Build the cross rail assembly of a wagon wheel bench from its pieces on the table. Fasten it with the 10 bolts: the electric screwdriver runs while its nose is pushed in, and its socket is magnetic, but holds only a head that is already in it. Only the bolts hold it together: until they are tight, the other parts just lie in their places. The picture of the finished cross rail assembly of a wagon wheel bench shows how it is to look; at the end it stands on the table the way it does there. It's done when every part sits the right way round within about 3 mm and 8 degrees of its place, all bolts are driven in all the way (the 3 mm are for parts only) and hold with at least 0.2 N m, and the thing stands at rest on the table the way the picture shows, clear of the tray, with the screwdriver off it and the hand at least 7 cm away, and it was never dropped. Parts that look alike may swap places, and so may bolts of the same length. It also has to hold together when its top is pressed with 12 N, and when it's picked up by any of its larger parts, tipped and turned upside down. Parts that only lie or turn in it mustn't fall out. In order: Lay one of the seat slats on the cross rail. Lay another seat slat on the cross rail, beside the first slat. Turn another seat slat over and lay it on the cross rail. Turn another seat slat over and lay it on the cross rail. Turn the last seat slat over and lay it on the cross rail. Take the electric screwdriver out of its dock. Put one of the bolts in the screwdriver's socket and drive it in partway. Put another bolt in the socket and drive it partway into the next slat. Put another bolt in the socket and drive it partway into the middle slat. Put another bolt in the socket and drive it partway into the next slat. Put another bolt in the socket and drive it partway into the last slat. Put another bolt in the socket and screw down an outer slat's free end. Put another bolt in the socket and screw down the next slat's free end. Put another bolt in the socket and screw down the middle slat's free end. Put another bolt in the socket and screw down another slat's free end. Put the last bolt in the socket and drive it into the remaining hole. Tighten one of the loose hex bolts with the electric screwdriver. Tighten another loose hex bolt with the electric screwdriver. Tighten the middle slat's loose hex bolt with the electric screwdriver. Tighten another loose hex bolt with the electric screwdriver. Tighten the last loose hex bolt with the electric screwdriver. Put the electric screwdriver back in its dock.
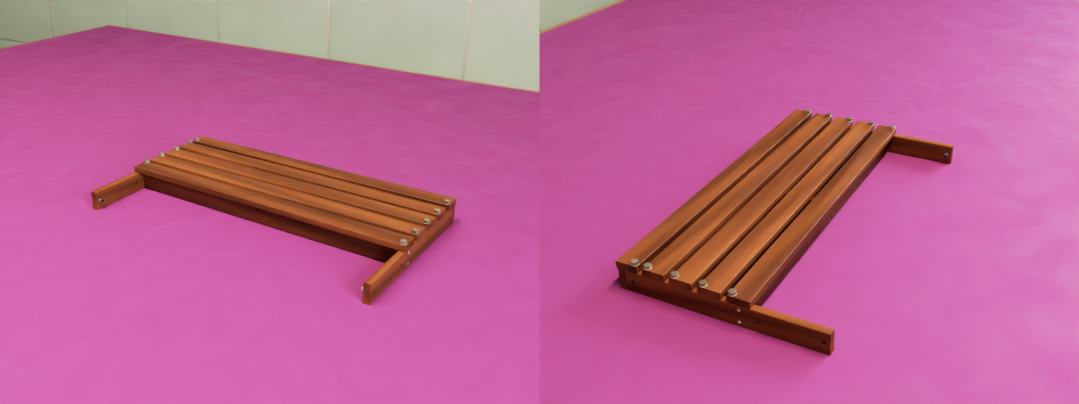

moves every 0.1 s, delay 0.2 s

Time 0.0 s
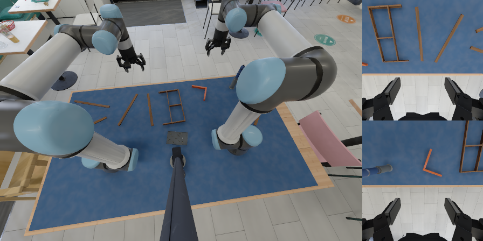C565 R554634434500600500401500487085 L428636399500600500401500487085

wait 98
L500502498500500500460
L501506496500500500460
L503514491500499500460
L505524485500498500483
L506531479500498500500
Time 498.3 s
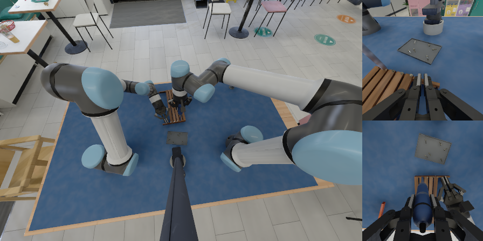C565 R497659348500600500402500482030 L471703345543552426412509454005

hold
hold
hold
hold
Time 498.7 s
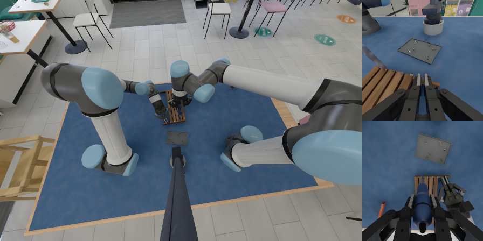C565 R497659348500600500402500482030 L471703345543552426412509454005

hold
hold
hold
hold
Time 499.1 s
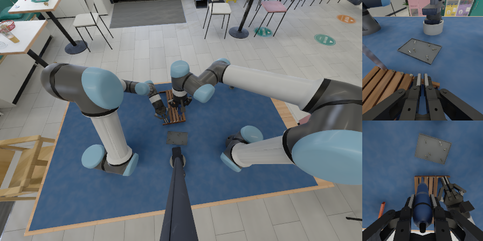C565 R497659348500600500402500482030 L471703345543552426412509454005

hold
hold
hold
hold
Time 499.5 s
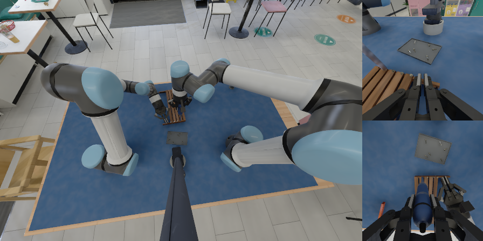C565 R497660348500600500402500482030 L471703345543552426412509454005

hold
hold
hold
hold
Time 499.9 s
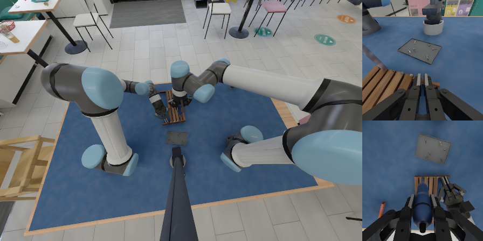C565 R497660348500600500402500482030 L471703345543552426412509454005

hold
hold
hold
hold
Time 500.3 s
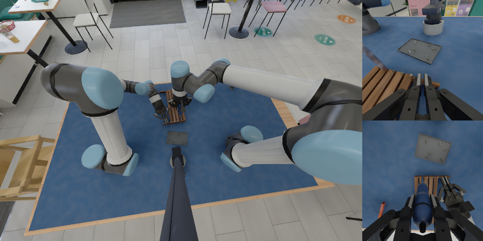C565 R497660348500600500402500482030 L471703345543552426412509454005

hold
hold
hold
hold
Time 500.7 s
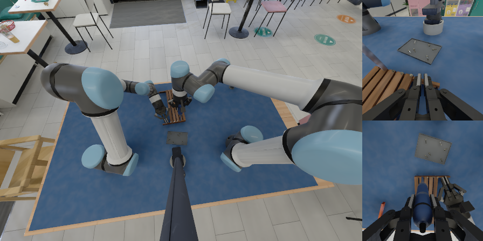C565 R497660348500600500402500482030 L471703345543552426412509454005

hold
hold
hold
hold
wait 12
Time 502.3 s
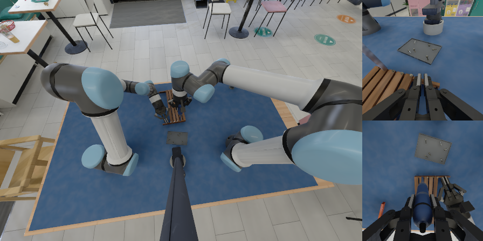C565 R497660348500600500402500482030 L471703345543552426412509454005

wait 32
R500497500
R500491500
R500485500
R500478500
R502473499
R504468499
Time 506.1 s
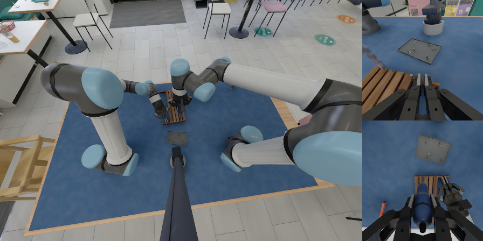C565 R497655348500600500402500482030 L471703345543552426412509454005

R504469499 L498500503
R504473499 L495496507501500500504
R503480499 L491490506503500501500
R502487499 L488487502505500503500
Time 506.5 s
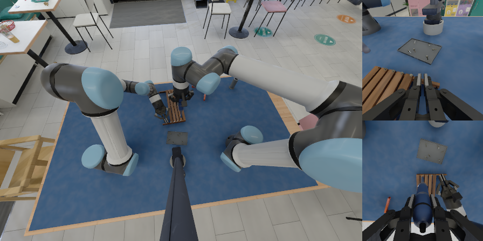C565 R498642347500600500402500482030 L471702346543552427411509454006

R501494500 L487489489508501504500
L486493476512501506500
L488497465515501507500
L490499459516502508500
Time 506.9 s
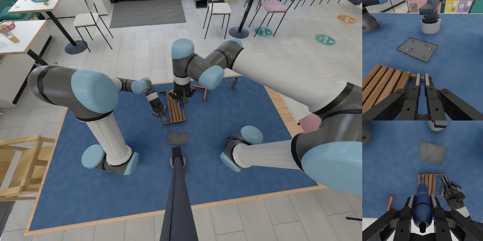C565 R499638347500600500402500482030 L465698344540561432411509456008

L496500459516502508500
L503500460516502508500
L512500463516502509500
L521499465517502509500
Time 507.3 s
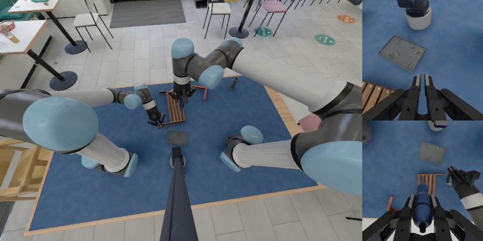C565 R499638347500600500402500482030 L463697327531579447409509460008

L529499473516501508500
L534499481515501508500
L539499489516502508500
L541500496516502508500
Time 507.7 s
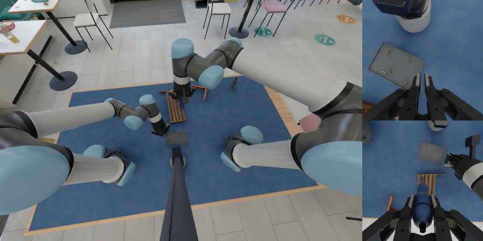C565 R499638347500600500402500482030 L473697313518593468407506464008

L541501501514502507500
L541502503513502507500
L533508503511501505500
L524513502508501503500
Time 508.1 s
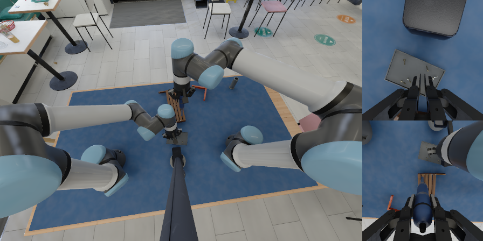C565 R499638347500600500402500482030 L490697312505599489405502468008

L513514501504500502500
L504511501502500501500
L501507501
hold
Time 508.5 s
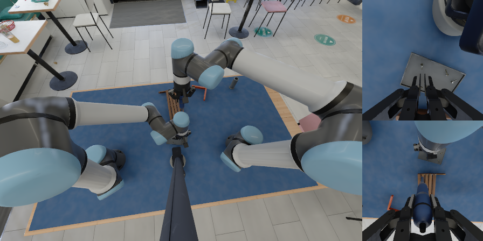C565 R499638347500600500402500482030 L499702312500600499405499468008

hold
hold
hold
hold
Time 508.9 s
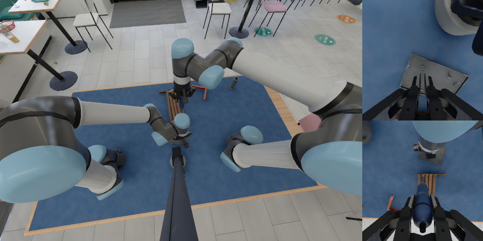C565 R499638347500600500402500482030 L499703313500600500405500469008

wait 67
L500502499501501500500
L501504497502502500500
L501506496503502501500
L501506496503502501500
L501505497502502501500
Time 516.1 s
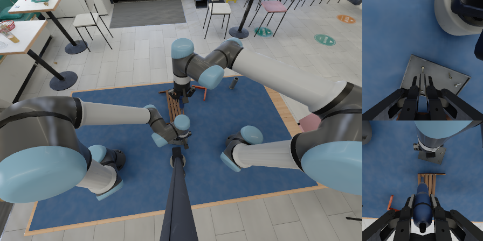C565 R499638347500600500402500482030 L499705312499600503404500471008

L500504499
L500503500
L500503500
L500503500
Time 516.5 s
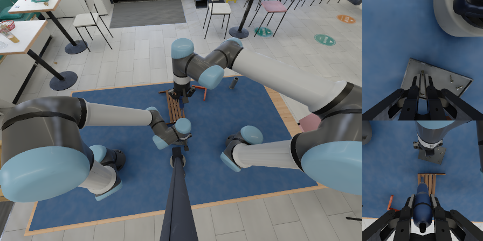C565 R499638347500600500402500482030 L500707311498600505404500473008

hold
hold
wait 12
L500500500501500500495
hold
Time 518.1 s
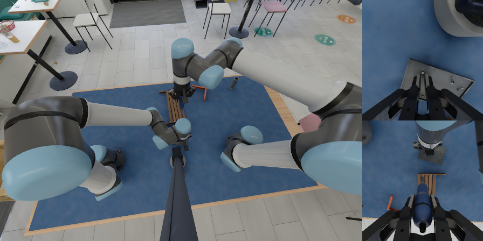C565 R499638347500600500402500482030 L500707311499600504404500472008

L500501500500500500494
hold
hold
hold
hold
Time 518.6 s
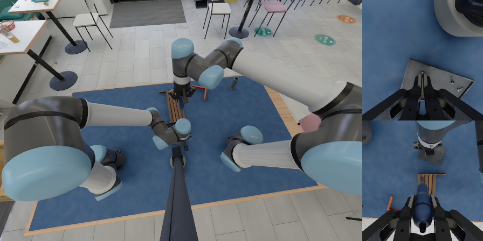C565 R499638347500600500402500482030 L500707311499600505404500472002

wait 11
L500497500
L499491500
L496484500498500499500
L490480500496499497500
L482481499492498495500
L473486498488498494500
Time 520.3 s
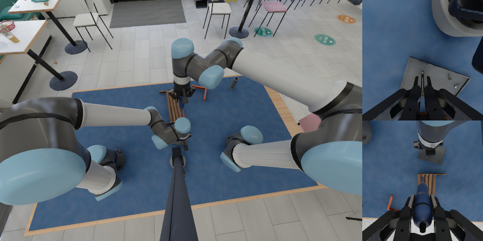C565 R499638347500600500402500482030 L498703311500600503404501472002

L467492498485498493500
L465497498484497492500
L465499500483497492500
L466499503483497493500
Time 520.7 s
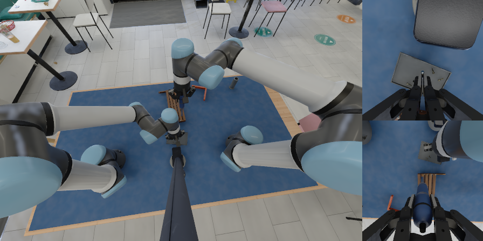C565 R499638347500600500402500482030 L486697310511598486405506469002

R497499499 L468498506483497493500
R493500499 L470498510483497493500
R485501498 L472498515483498493500
R474502497 L474498520483498493500
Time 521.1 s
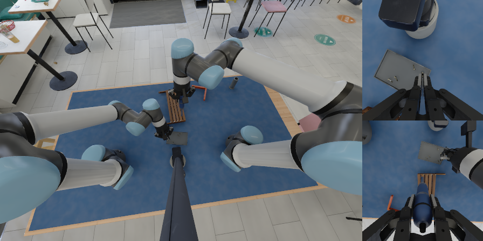C565 R498638347500600500402500482030 L472696312524590463408509462002

R465503495 L477499524483498494500
R459504494 L479499527482498494500
R458504494 L484499530482499494500
R461504495 L490499531482499493500
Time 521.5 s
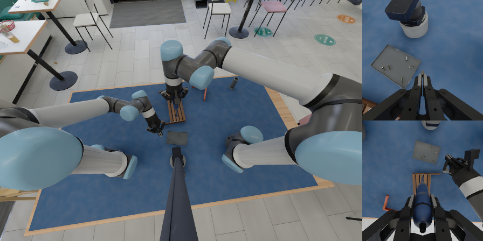C565 R486639345501600500402501482030 L461696321535575444411509456002

R467505496 L495499532482499493500
R474506496 L499500534482499494500
R483507497 L502500535482499494500
R492507499 L505499535482499493500
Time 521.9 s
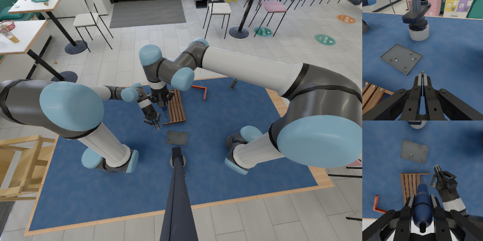C565 R470642343501600500402501482030 L457695334543554428412506452002

R497504500 L507500530484499494500
L509502523486499495500
L511504511489499496500
L512505500492500497500
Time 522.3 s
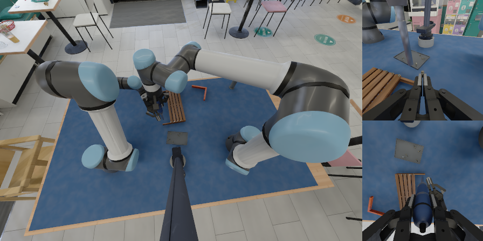C565 R466644342500600500402500482030 L459694348548532418414502450002

L511506493495500498500
L508505491
L504503493
hold
